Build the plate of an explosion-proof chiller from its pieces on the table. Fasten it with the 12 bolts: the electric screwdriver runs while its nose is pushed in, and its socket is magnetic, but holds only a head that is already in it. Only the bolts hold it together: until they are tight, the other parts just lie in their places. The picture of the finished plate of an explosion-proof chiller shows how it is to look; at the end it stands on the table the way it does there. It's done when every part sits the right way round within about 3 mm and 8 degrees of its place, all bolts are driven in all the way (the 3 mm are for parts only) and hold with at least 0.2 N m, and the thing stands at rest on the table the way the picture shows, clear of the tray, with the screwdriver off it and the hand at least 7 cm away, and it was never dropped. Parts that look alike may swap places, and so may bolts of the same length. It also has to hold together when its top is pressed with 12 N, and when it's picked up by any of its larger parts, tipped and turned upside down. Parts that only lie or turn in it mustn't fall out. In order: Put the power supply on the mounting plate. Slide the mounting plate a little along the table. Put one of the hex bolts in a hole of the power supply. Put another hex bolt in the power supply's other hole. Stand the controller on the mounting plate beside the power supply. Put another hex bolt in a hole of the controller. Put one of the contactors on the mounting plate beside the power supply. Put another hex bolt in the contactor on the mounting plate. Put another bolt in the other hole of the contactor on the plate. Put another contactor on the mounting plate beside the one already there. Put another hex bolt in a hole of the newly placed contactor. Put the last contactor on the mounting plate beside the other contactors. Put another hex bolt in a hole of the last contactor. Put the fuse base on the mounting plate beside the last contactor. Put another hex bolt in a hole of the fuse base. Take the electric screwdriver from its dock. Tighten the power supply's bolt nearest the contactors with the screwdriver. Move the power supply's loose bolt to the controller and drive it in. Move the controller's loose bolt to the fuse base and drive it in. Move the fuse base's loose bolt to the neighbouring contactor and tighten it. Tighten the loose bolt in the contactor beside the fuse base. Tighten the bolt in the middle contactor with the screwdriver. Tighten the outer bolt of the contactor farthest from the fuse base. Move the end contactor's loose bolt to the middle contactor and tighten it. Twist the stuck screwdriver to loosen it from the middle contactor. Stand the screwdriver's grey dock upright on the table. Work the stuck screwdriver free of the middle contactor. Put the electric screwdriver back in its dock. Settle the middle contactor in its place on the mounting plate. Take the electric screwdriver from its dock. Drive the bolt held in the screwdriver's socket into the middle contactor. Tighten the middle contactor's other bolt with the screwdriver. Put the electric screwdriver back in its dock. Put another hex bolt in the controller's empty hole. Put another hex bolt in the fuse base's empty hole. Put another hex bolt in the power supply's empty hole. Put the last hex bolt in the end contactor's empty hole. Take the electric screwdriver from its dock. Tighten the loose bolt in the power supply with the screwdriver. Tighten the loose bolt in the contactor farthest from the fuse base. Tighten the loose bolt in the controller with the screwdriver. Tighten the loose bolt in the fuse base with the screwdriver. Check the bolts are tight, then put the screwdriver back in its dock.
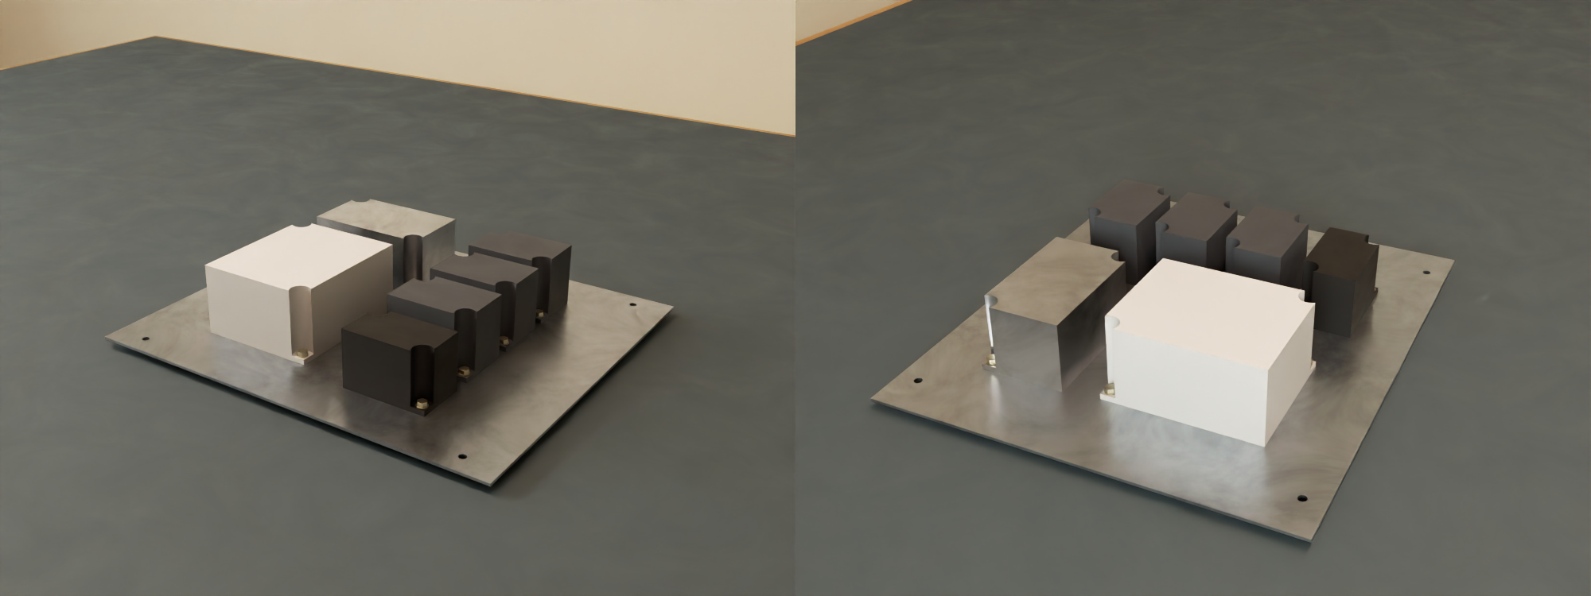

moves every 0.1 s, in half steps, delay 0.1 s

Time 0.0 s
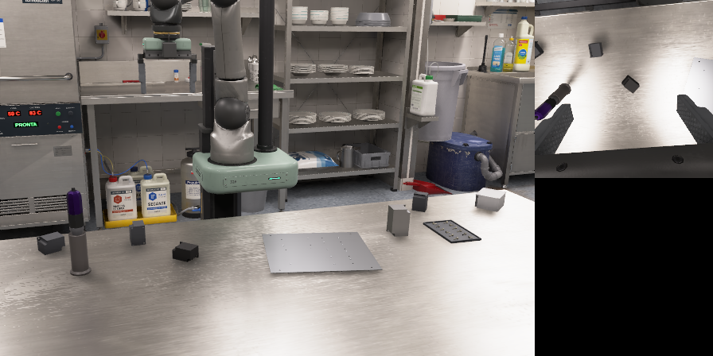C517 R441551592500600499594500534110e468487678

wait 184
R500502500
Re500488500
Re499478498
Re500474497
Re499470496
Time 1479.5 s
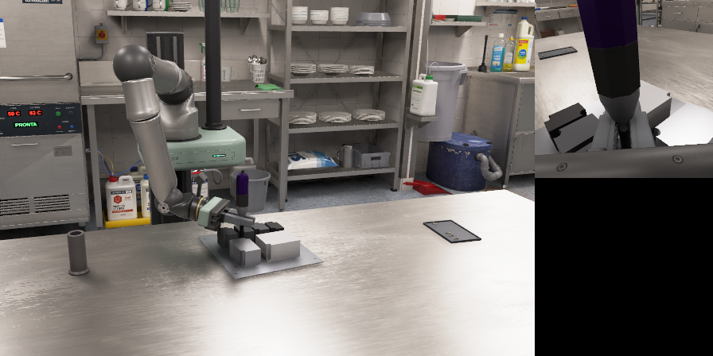C517 R492633577595517475475496403011e420535587

hold
hold
hold
hold
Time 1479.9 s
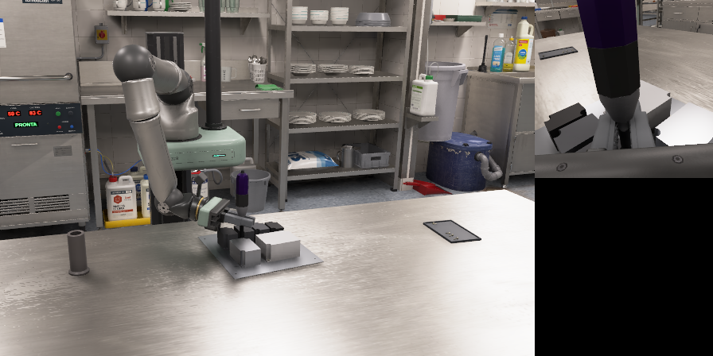C517 R492633577595517475476496403010e420535587

hold
hold
hold
hold
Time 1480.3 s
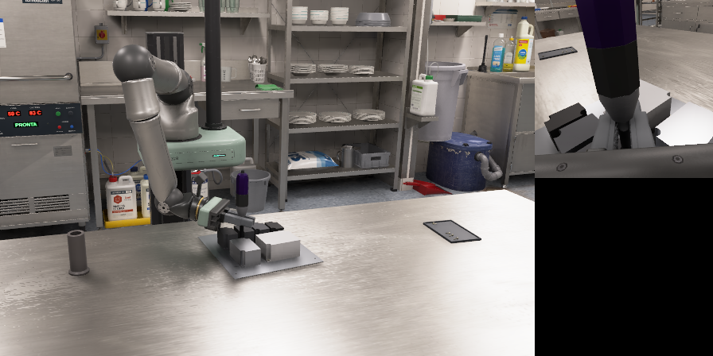C517 R492633577595517475476496403011e420535587

R504502499
hold
hold
hold
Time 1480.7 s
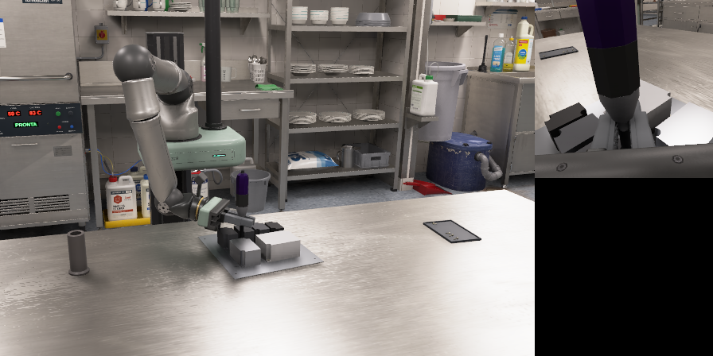C517 R492633577595517476476496403010e420535587

hold
hold
hold
hold
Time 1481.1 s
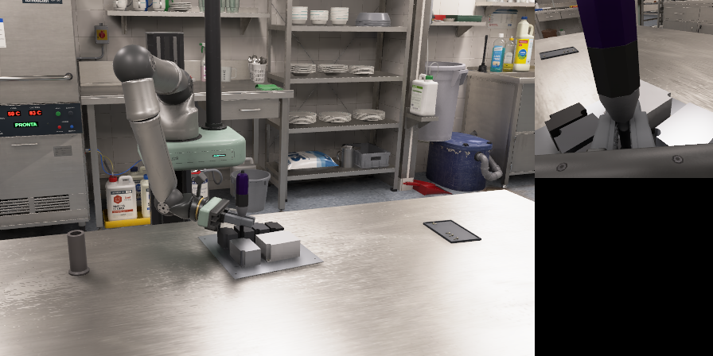C517 R492633577595517476476496403010e420535587

hold
hold
hold
R504502499501500489500
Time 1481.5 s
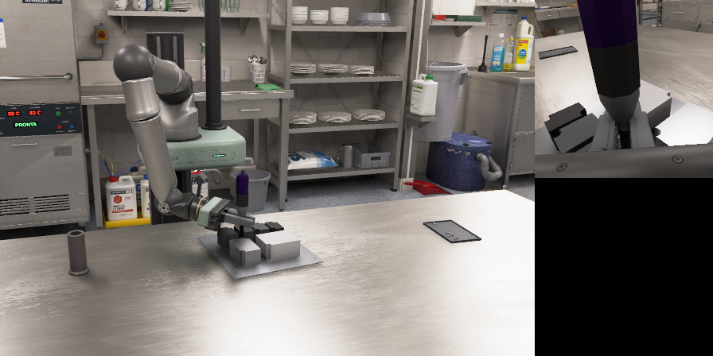C517 R492633577595517475475496403010e420535587

R504502499501500489500
R504502499500500487500
R504502499500500487500
R504502499498500486500
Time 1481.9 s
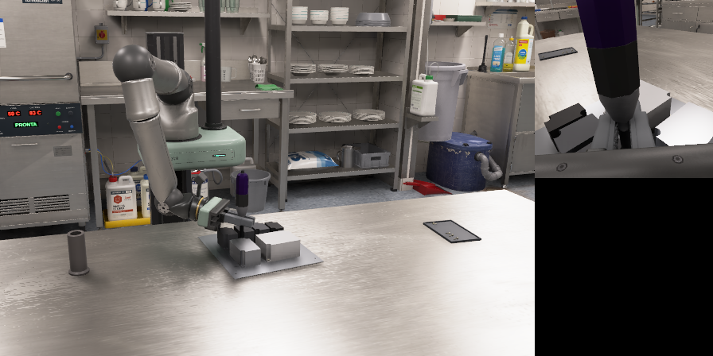C517 R492633577595517475475496403011e420535587

R504500499
R506500500499500483500
hold
hold
